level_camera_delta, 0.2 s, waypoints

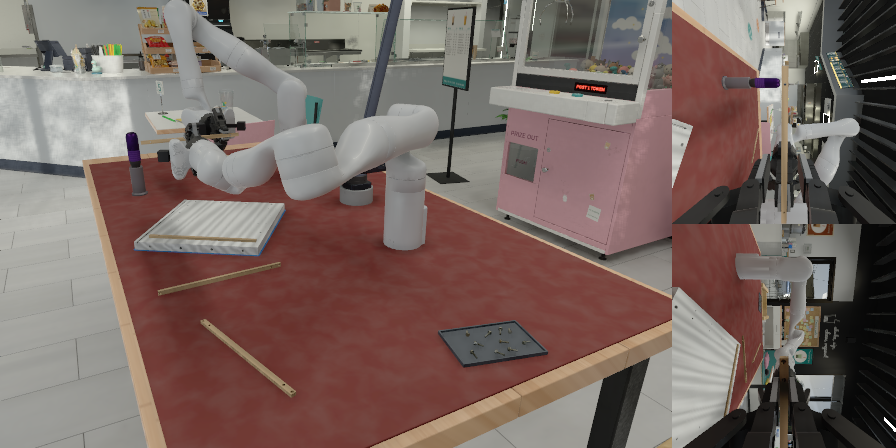R -313 280 1412, 47 0 -88, 1 -100 0, 8. L -373 280 1272, -47 1 89, 0 -100 0, 30. Camera 489, 0 36 93, 100 0 0

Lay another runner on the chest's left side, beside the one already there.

R510498494500500499492 L500500500500500500500
